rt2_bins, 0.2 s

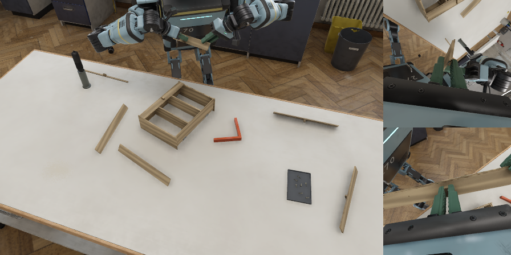R 377 -100 321, -26 71 -65, 85 49 20, 7. L 469 -18 349, -27 -70 -66, 27 -71 65, 14. Base. Camera 1619 -296 1107, -65 11 -75, 19 98 -2

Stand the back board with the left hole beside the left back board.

0 128 128 128 128 128 128 255 128 128 128 128 128 128 201 128 128 128
